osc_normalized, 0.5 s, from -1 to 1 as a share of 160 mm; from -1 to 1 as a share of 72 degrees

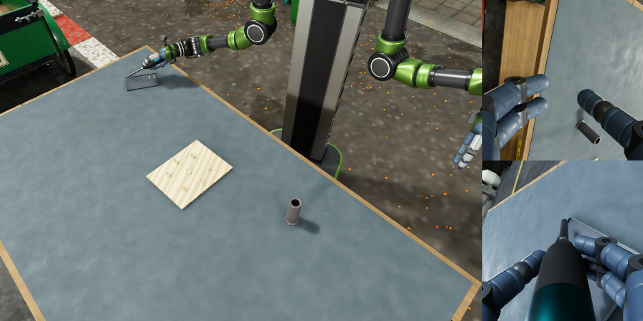R 227 -690 82, 43 -77 -47, -75 -1 -66, 21, tips 0 -21 145, 12 17 146, -12 18 146. L 400 541 257, 54 -8 -84, 82 -15 55, 26, tips 0 22 146, 12 -21 147, -12 -21 147. Base. Camera 1194 251 992, -56 -28 -78, -44 90 0

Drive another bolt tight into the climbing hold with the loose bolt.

[0.223, -0.141, 0.288, 0.243, 0.277, 0.216, 0.89, 0.000, 0.000, 0.000, 0.000, 0.000, 0.000, 0.000, 0.000, 0.000, 0.000, 0.000, 0.000, 0.000, 0.000, 0.000, 0.59, 0.000, 0.000, 0.000, 0.000, 0.000, 0.000, 0.000, 0.000, 0.000, 0.000, 0.000, 0.000]
